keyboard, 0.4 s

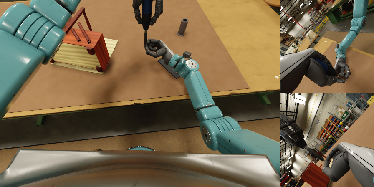R 14 385 430, -98 -15 -9, -9 0 100, 0, tips 18 41 105, 19 54 107, 6 45 63. L 30 264 432, 3 100 4, -100 3 6, 25, tips 17 -17 124, 24 -58 125, 6 -57 125. Base. Camera 1277, 0 89 46, 100 0 0

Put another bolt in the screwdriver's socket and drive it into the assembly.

R> index 0 -1 -1 L> a2 f1 s1 x15
